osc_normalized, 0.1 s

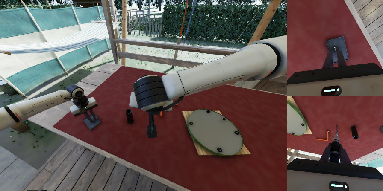R 444 -1 247, 56 -3 -83, 5 100 0, 31. L 481 387 19, 1 2 -100, -71 70 1, 15. Base. Camera 152 8 593, 72 7 -69, 9 -100 0

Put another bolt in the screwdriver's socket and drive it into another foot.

[0.000, 0.000, 0.000, 0.000, 0.000, 0.000, 1.00, 0.000, 0.000, 0.000, 0.000, 0.000, 0.000, 0.76, 0.000, 0.000, 0.000]
